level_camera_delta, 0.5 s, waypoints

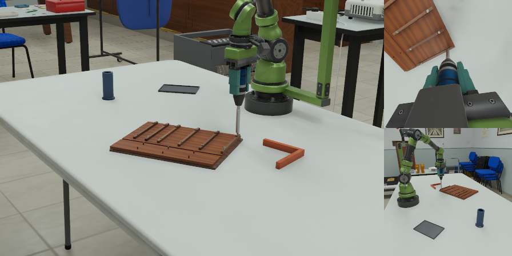R 143 431 1568, 0 100 0, 64 0 77, 38. Camera 598, 1 33 94, 100 -2 0

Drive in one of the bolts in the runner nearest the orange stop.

R500502501499500500462
